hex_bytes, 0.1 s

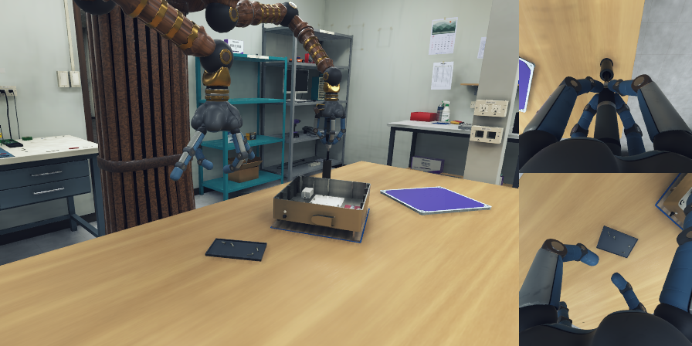R -105 225 893, 0 100 0, 82 0 -57, 40, tips 0 -30 163, 146 0 157, 0 30 163, -146 0 157. L 319 253 1585, 1 100 0, -100 1 -1, 22, tips 0 20 177, 17 -1 176, -1 -22 177, -25 3 179. Base. Camera 1198, 0 25 97, 100 -1 0

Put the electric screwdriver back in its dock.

800800800800800800CC68008008008008008008008008008008008007FD7FD8B0800800800F6C800800800800800800800800800800800800800800800
